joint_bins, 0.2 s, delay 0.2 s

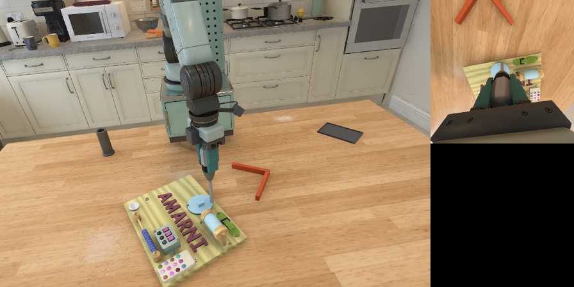R joints 6 33 12 123 -17 25 85, 395 -2 163, 0 -1 -100, 91 42 0, 34. Camera 945 -31 575, -84 8 -54, 13 99 -7

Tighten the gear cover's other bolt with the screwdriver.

129 125 129 128 128 131 125 1
